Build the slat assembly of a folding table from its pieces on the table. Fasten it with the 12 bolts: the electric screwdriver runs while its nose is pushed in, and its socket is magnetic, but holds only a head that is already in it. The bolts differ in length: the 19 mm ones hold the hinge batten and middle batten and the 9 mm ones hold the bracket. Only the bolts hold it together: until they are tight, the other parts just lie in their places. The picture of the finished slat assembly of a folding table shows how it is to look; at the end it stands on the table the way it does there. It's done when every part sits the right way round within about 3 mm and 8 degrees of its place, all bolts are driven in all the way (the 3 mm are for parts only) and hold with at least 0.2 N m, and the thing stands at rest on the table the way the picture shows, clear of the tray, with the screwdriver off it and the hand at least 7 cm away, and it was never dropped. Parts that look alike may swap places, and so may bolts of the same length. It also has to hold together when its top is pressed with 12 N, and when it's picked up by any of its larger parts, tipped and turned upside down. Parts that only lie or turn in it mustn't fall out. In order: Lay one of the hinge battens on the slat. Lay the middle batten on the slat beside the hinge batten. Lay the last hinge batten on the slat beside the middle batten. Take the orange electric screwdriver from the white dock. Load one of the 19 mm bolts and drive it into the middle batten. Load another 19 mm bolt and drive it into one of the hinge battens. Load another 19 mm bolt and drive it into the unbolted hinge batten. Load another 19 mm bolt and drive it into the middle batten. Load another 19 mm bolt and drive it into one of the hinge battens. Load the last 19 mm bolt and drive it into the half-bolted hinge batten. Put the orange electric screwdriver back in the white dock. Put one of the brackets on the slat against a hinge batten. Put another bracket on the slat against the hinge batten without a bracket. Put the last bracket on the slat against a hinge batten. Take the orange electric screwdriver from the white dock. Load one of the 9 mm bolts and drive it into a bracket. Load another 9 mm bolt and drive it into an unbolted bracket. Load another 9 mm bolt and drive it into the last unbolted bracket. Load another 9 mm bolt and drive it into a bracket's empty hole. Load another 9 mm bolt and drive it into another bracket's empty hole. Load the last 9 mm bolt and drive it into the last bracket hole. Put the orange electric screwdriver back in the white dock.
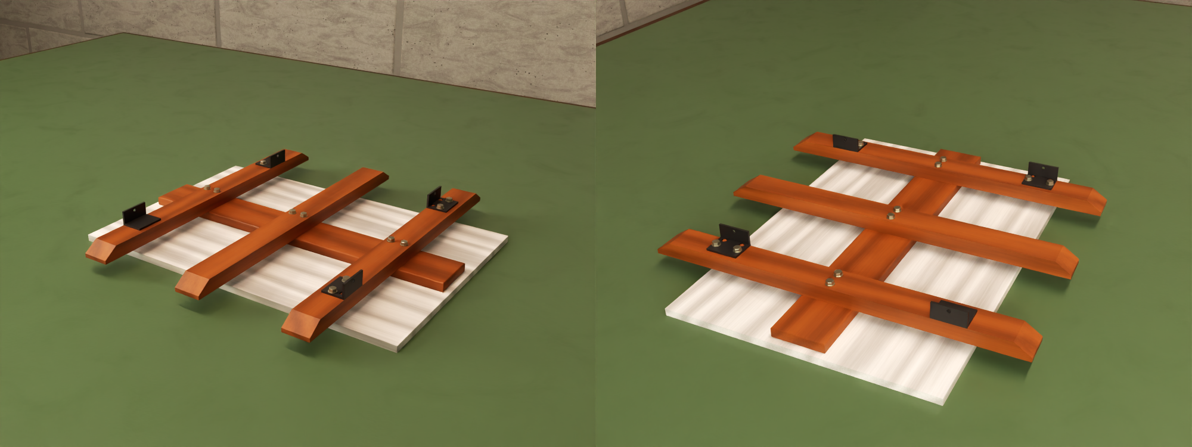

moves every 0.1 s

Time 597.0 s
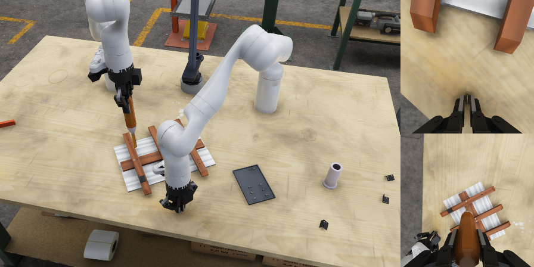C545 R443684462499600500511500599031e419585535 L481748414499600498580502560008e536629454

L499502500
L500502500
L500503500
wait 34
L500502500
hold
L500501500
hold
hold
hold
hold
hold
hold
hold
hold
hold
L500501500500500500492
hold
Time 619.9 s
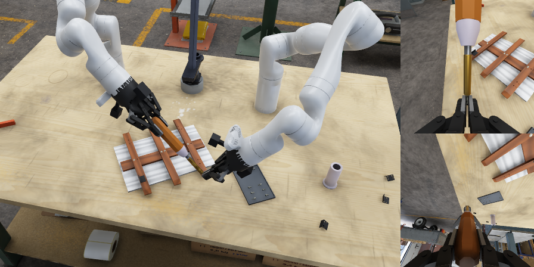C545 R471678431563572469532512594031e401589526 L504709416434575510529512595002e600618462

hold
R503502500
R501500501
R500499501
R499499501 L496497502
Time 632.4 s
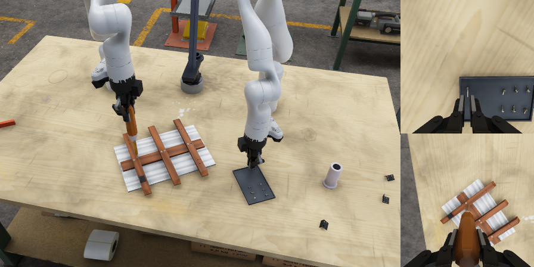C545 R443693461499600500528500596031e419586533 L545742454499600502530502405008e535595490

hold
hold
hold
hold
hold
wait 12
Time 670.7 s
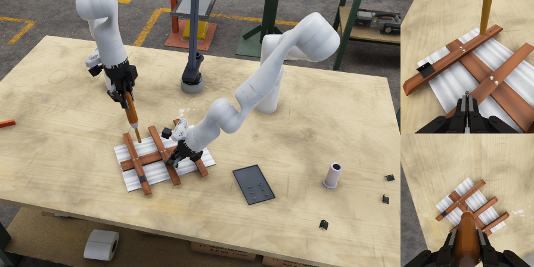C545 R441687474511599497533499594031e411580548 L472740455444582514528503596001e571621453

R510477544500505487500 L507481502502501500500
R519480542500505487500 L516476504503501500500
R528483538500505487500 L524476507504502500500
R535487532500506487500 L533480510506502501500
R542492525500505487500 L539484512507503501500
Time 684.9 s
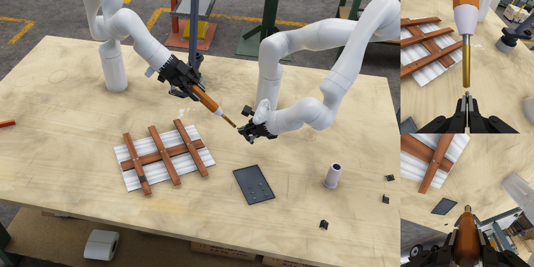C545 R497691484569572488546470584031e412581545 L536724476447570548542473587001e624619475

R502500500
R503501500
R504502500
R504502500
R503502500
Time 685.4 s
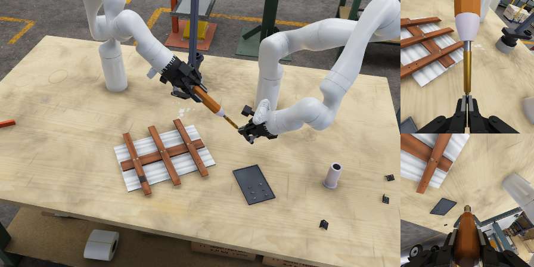C545 R499692484569572488546470584031e413582543 L536724476447570548542472587001e624619475

R503502500
R503503500 L500500500500500500507
R504503500 L499499500
R505504500
R505504500
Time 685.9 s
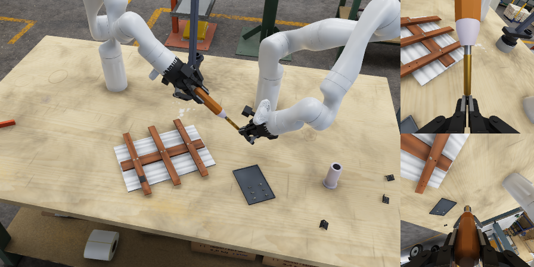C545 R501693484569572488546470584031e414582542 L536724475448571547541472587002e624619475

R505504500
hold
hold
hold
R501500501
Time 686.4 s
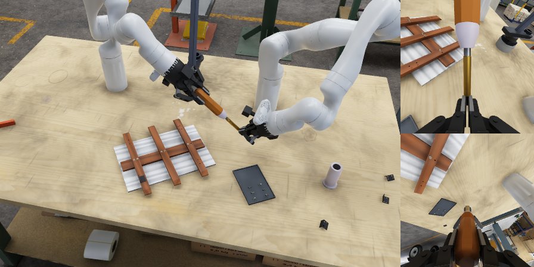C545 R501694483569572488546470584031e414583541 L536725476448571547542473587003e624619475

R500499501
R499498500
hold
R500499500
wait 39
R500499500
L499500501500500501514
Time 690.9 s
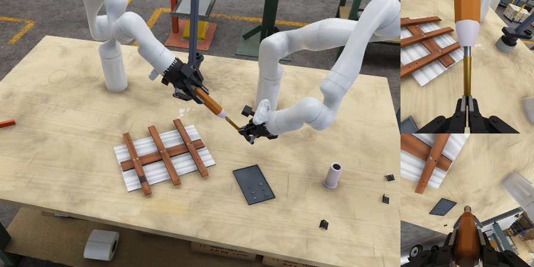C545 R501693484569572488546470584031e414582542 L536724476448571548542472587002e624619475

R499499500 L499500501500500501503
R499498500 L499500500
hold
L501499499
L502498498
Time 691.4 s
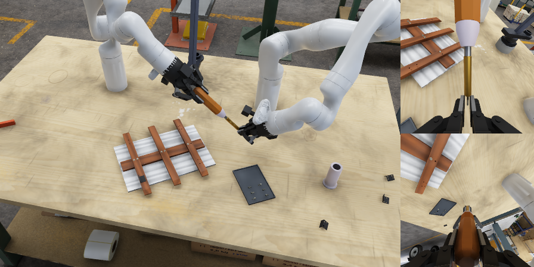C545 R500693484569572488546470584031e414582542 L536724476447570548542473587008e624619475

R499498500 L503495496
R497497500 L502491493
R495494500500500500500 L497490489498499500500
R492492500500499502500 L488490487497498501500
R492490501500499504500 L478494488496498502500
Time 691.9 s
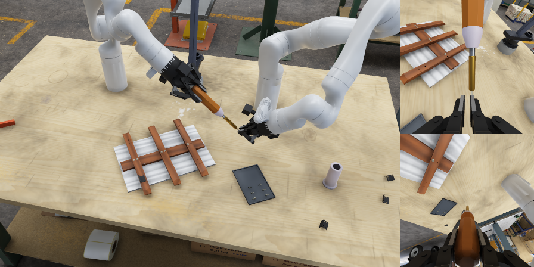C545 R499692484568572488546470584031e413581544 L535720472446571546541474588008e623617477

R492491500500498508500 L472499491496498502500
R493492499500498510500e512497513 L469502494496498502500
R494494498501498512500 L469504495496498503500
R496495498501498513500e517500507 L470506496496498503500
R497496498500497514500 L471508496496498502500
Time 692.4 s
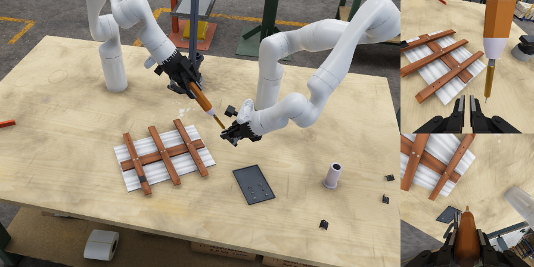C545 R495688484554584492548477585031e419580550 L520721468442571539539482590008e617618471

R497497498500496516500e525503501 L469510496495498502500
R496497496501496520500 L464515496494497502500
R495498495502495523500e539510492 L463519497494497503500
R495499495502495523500 L467520497494497503500
R496502496502495520500 L475517498495497502500
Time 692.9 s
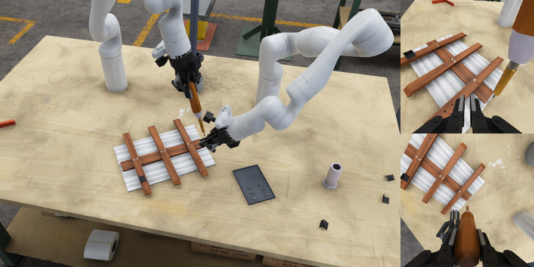C545 R491686482517599498546494588031e436584547 L500729466437572529536493593008e608624461

R497506496501496516500 L483513499496498501500
R498512497501498511500 L491508499
R500514499501499506500 L496504500
R500511500
R500507500
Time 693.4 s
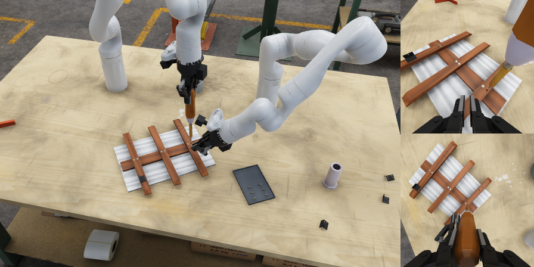C545 R491691480499600500543500590031e446590542 L495733466436572526534497594008e604626457

hold
R500500500
hold
hold
hold
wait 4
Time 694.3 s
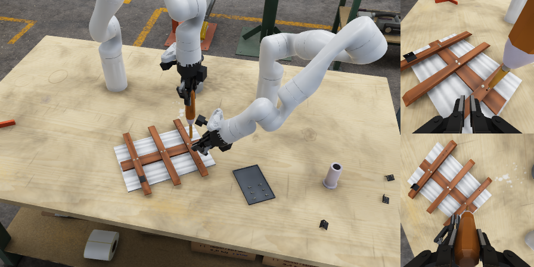C545 R491693480499600500543500590031e446590542 L495733466436572526534497594008e604626457

hold
hold
hold
R500499500500500501500
hold
hold
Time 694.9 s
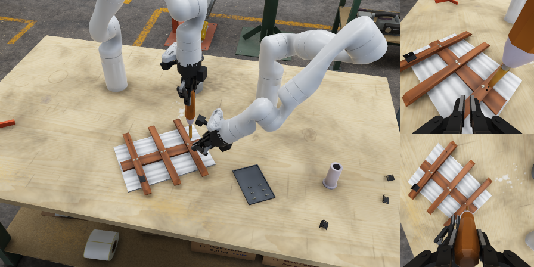C545 R490693481498600501543500590031e447590542 L495733466436572526534497594008e604626457

hold
hold
hold
hold
hold
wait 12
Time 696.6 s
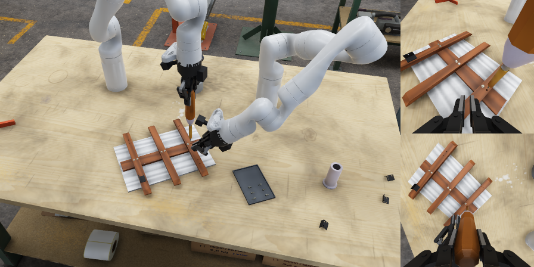C545 R491693480498600500543500590031e447590542 L495733466436572526534497594008e604626457

hold
hold
hold
hold
hold
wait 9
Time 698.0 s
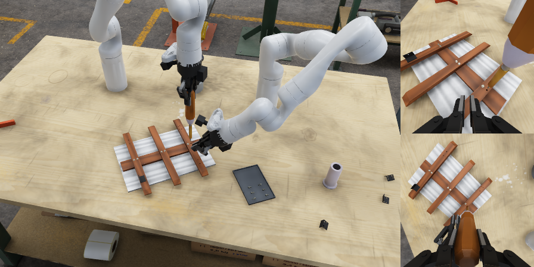C545 R491693480498600500543500590031e447590542 L495733466436572526534497594008e604626457

hold
hold
hold
hold
hold
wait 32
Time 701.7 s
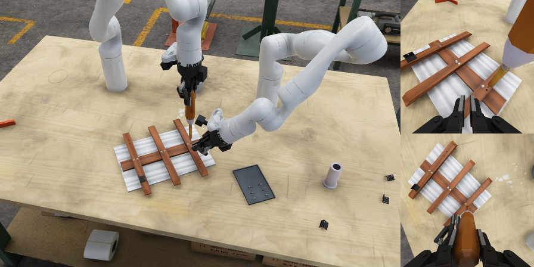C545 R491693480498600500543500590031e447590542 L495733466436572526534497594008e604626457

hold
hold
hold
hold
hold
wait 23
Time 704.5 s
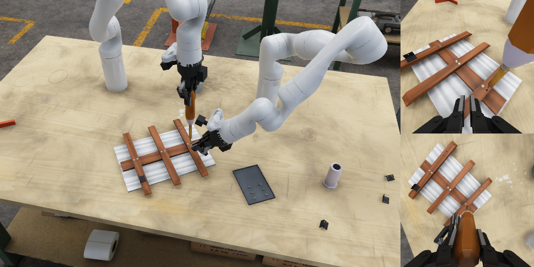C545 R491693480498600500543500590031e447590542 L495733466436572526534497594008e604626457

hold
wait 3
R500500500
R500501500
R501502500
R501503500
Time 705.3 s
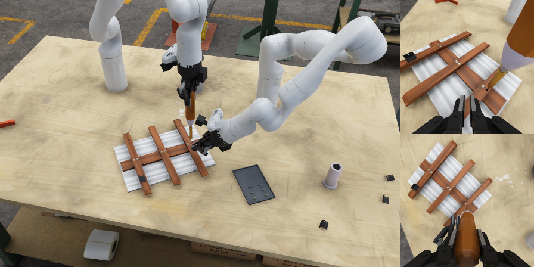C545 R491694480498600500543500590031e447590542 L495733466436572526534497594008e604626457

R500503500
R500503500
R500503500
R500502500
R500501500
